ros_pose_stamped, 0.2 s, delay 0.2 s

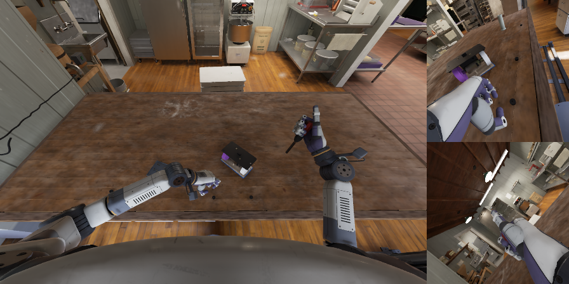R 513 -293 333, 44 87 21, 87 -48 16, 0, tips 68 94 80, 22 40 75, 5 33 61, -12 30 58, -27 40 69. L 359 14 27, -20 -15 -97, -53 85 -2, 12, tips 18 -28 106, 17 -67 108, 7 -43 74, -10 -40 66, -21 -39 59. Base. Head 0 52. Camera 125 0 700, 61 0 -79, 0 -100 0
right_pose: {position: {x: 0.5128, y: -0.2934, z: 0.3328}, orientation: {x: -0.508, y: -0.371, z: -0.693, w: 0.353}}
right_gripper: {position: 0.0000}
right_thumb: {thumb_x: 0.0679, thumb_y: 0.0941, thumb_z: 0.0795}
right_index: {index_x: 0.0216, index_y: 0.0404, index_z: 0.0749}
right_middle: {middle_x: 0.0053, middle_y: 0.0328, middle_z: 0.0609}
right_ring: {ring_x: -0.0117, ring_y: 0.0303, ring_z: 0.0577}
right_little: {little_x: -0.0275, little_y: 0.0401, little_z: 0.0695}
left_pose: {position: {x: 0.3590, y: 0.0136, z: 0.0271}, orientation: {x: 0.274, y: -0.953, z: 0.044, w: 0.117}}
left_gripper: {position: 0.0123}
left_thumb: {thumb_x: 0.0175, thumb_y: -0.0276, thumb_z: 0.1062}
left_index: {index_x: 0.0175, index_y: -0.0666, index_z: 0.1079}
left_middle: {middle_x: 0.0066, middle_y: -0.0432, middle_z: 0.0742}
left_ring: {ring_x: -0.0096, ring_y: -0.0399, ring_z: 0.0659}
left_little: {little_x: -0.0210, little_y: -0.0387, little_z: 0.0593}
base: {forward: 0.0000, left: 0.0000, turn_left: 0.000}
head: {pan: -0.001, tilt: 0.909}

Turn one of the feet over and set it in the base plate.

right_pose: {position: {x: 0.5126, y: -0.2932, z: 0.3332}, orientation: {x: -0.509, y: -0.372, z: -0.692, w: 0.352}}
right_thumb: {thumb_x: 0.0645, thumb_y: 0.0959, thumb_z: 0.0799}
right_index: {index_x: 0.0218, index_y: 0.0406, index_z: 0.0720}
right_middle: {middle_x: 0.0054, middle_y: 0.0344, middle_z: 0.0578}
right_ring: {ring_x: -0.0119, ring_y: 0.0317, ring_z: 0.0550}
right_little: {little_x: -0.0276, little_y: 0.0408, little_z: 0.0687}
left_pose: {position: {x: 0.3547, y: 0.0114, z: 0.0265}, orientation: {x: 0.271, y: -0.963, z: 0.015, w: 0.004}}
left_thumb: {thumb_x: 0.0174, thumb_y: -0.0275, thumb_z: 0.1062}
left_index: {index_x: 0.0170, index_y: -0.0665, index_z: 0.1071}
left_middle: {middle_x: 0.0066, middle_y: -0.0432, middle_z: 0.0743}
left_ring: {ring_x: -0.0096, ring_y: -0.0398, ring_z: 0.0659}
left_little: {little_x: -0.0209, little_y: -0.0388, little_z: 0.0593}
base: {forward: 0.0000, left: -0.0001, turn_left: 0.000}
head: {pan: -0.002, tilt: 0.908}
